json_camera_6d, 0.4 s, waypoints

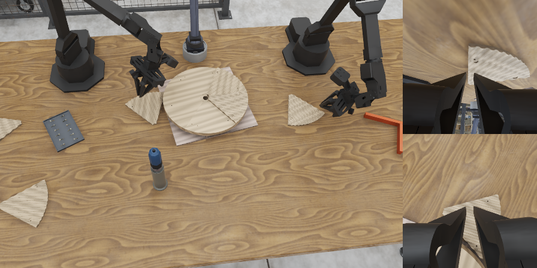R -206 -139 1142, -31 74 59, -63 -63 45, 10. L 438 -109 1201, -50 8 86, -65 63 -43, 10. Camera 1744, 2 -55 -84
{"right": {"position": [-0.206, -0.139, 1.142], "rotation": [-0.709, 0.236, -0.665, -0.634, -0.628, 0.452], "gripper": 0.010}, "left": {"position": [0.438, -0.109, 1.201], "rotation": [0.577, 0.771, 0.268, -0.645, 0.632, -0.430], "gripper": 0.010}}

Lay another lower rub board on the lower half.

{"right": {"position": [-0.239, -0.129, 1.153], "rotation": [-0.878, -0.222, -0.424, -0.038, -0.850, 0.525], "gripper": 0.010}, "left": {"position": [0.438, -0.109, 1.200], "rotation": [0.570, 0.778, 0.263, -0.649, 0.623, -0.436], "gripper": 0.010}}
